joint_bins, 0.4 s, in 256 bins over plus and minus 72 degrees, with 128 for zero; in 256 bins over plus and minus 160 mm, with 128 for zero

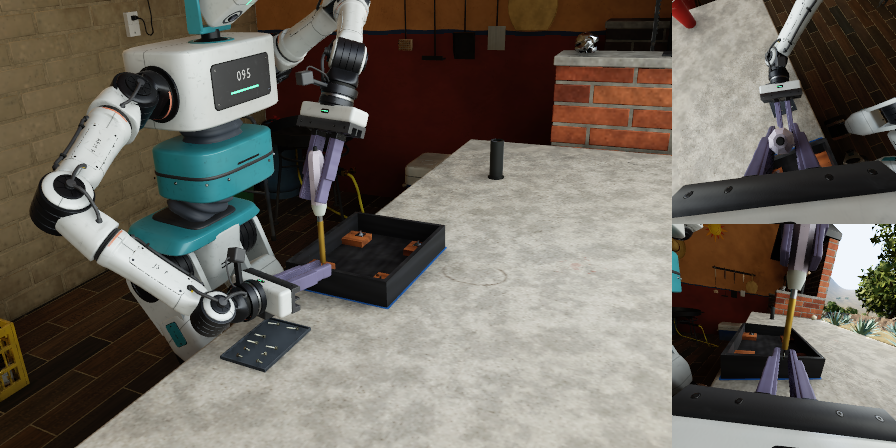R joints 46 65 -87 83 3 60 -132, 433 -190 82, 21 97 -8, 98 -21 0, 15. L joints 121 -9 -119 70 -28 54 133, 432 -192 236, -9 -43 -90, -98 21 0, 28. Torso joints 333. Base. Camera 1050 -1151 637, -48 80 -38, 87 49 -5

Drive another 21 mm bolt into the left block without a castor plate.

128 129 128 128 128 128 129 33 129 129 128 130 128 128 128 0 128 128 128 128
